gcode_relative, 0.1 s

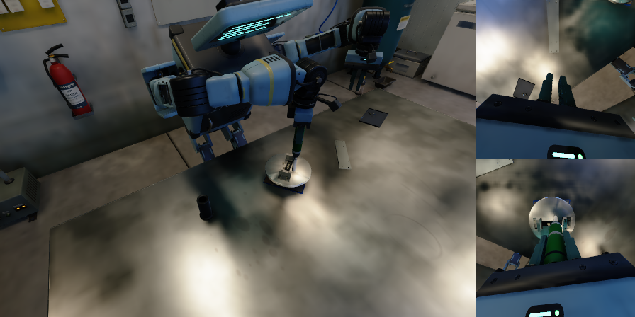R 472 47 209, 0 0 -100, 72 -69 0, 30. L 409 372 266, 0 0 -100, -83 -56 0, 13. Base. Camera 894 -411 674, -65 35 -68, 52 85 -5

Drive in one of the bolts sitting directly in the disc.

T1 G91 G1 X-0.7 Y-0.7 Z-2.0 A0.0 B0.0 C0.0 S0.4
